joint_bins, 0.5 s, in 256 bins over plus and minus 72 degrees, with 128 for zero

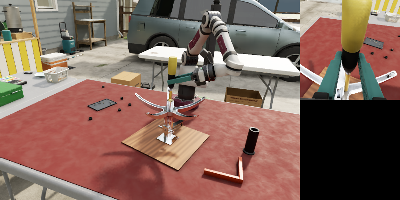R joints -31 38 90 -99 121 -86, 394 4 277, 5 -94 -34, -100 -6 0, 29. Camera 1217 218 557, -86 -32 -40, -36 93 3

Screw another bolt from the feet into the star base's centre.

128 119 124 119 139 110 0
